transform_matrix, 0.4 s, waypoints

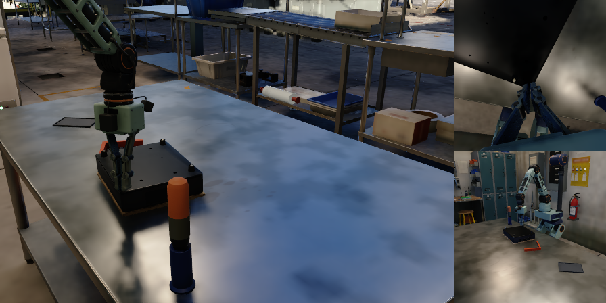R 416 89 87, -9 -9 -99, 52 -85 3, 4. Base. Camera 83 -780 532, 54 75 -38, 81 -59 -1
matrix: 0.848 0.522 -0.093 0.416 0.515 -0.852 -0.089 0.089 -0.126 0.027 -0.992 0.087; gripper: 0.004
base: 0.000 0.000 0.000

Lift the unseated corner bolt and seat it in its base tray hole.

gripper: 0.000
